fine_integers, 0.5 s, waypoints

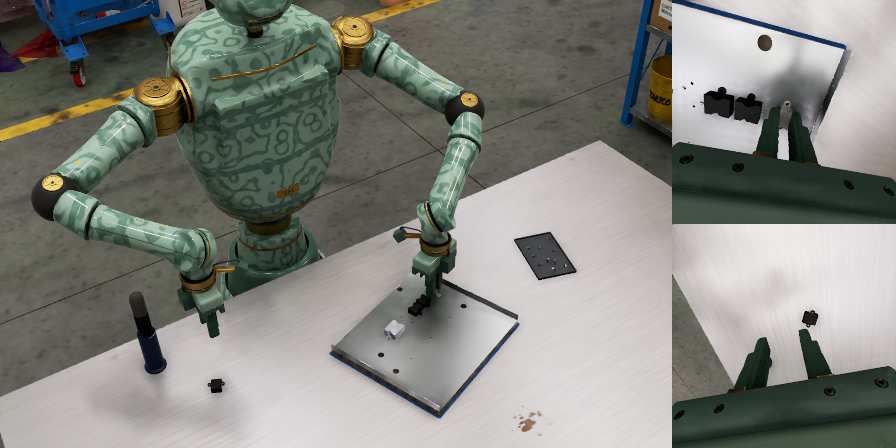R 425 -333 138, -1 1 -100, 100 -1 -1, 36. L 505 175 29, 2 -3 -100, -35 94 -3, 12. Base. Camera 1608 -652 1380, -68 36 -64, 51 86 -5
42508,-33289,13817,-22256,-22009,28,3568,50540,17490,2911,-5548,30779,-480,1180,0,0,0

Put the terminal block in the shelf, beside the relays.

42458,-33317,13822,-22259,-22010,23,3568,50311,17384,2265,-5549,30802,-508,850,0,1,1
